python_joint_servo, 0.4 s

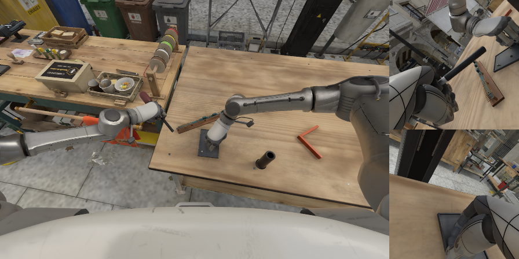R joints 61 46 -89 107 104 -51 -74, 449 -97 9, 0 1 -100, -68 73 0, 0, tips 18 43 122, 20 58 124, 7 47 80, -11 44 72. L joints 33 63 -72 106 -46 -6 89, 561 151 92, 44 -24 -87, -41 81 -43, 0, tips 24 -69 112, 22 -45 68, 6 -43 69, -11 -41 63. Torso joints 761. Base. Head 0 58. Camera 125 1 684, 53 0 -85, 0 -100 0
right.servo_j([1.072, 0.799, -1.556, 1.874, 1.814, -0.896, -1.297])
right.gripper.move(0.000)
right.move_thumb(0.018, 0.043, 0.122)
right.move_index(0.020, 0.058, 0.124)
right.move_middle(0.007, 0.047, 0.080)
right.move_ring(-0.011, 0.044, 0.072)
left.servo_j([0.584, 1.093, -1.259, 1.846, -0.808, -0.112, 1.553])
left.gripper.move(0.000)
left.move_thumb(0.024, -0.069, 0.112)
left.move_index(0.022, -0.045, 0.068)
left.move_middle(0.006, -0.043, 0.069)
left.move_ring(-0.011, -0.041, 0.063)
torso.move(0.761)
base.move(0.000, 0.000, 0.000)
head.move(0.000, 1.013)

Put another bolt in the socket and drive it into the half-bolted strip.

right.servo_j([1.084, 0.800, -1.571, 1.875, 1.824, -0.885, -1.301])
right.move_thumb(0.019, 0.049, 0.120)
right.move_index(0.021, 0.052, 0.121)
right.move_middle(0.007, 0.047, 0.077)
right.move_ring(-0.011, 0.044, 0.069)
left.servo_j([0.598, 1.102, -1.274, 1.855, -0.803, -0.121, 1.555])
left.move_thumb(0.024, -0.071, 0.111)
left.move_index(0.022, -0.044, 0.068)
left.move_middle(0.006, -0.047, 0.068)
left.move_ring(-0.012, -0.042, 0.061)
torso.move(0.758)
